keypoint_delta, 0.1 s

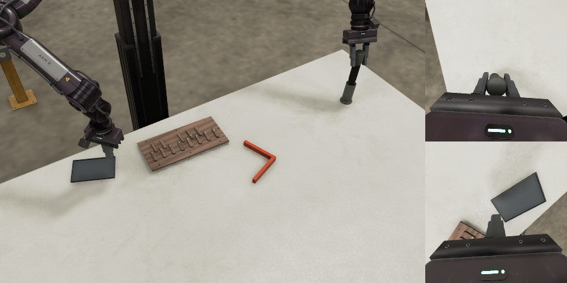R -340 1057 912, 0 100 1, -94 0 33, 0. L 540 953 1274, 8 89 -44, -98 0 -18, 34. Base. Camera 1148, 0 74 68, 100 0 0

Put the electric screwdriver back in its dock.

R500500500 L500503500534501507467501494 B500500500
